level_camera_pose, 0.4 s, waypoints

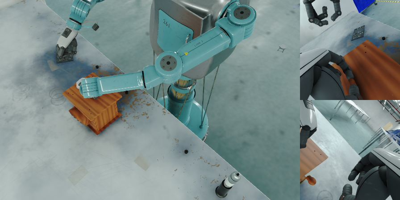R -358 801 820, -11 98 -15, -59 -18 -78, 3, tips 18 34 107, 18 60 108, 6 43 74. L -253 879 676, 7 99 15, 73 5 -68, 5, tips 20 -32 107, 22 -58 109, 6 -45 63. Base. Camera 1042, 1 80 59, 100 -1 0
R411700455489598485441482422003t500500500i500500500m500500500 L437720419507599515573505432005t500500500i500500500m500500500 B500500500

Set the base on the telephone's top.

Rm500500499 L437720420508599515573504432000t498488494i498510495m500501501
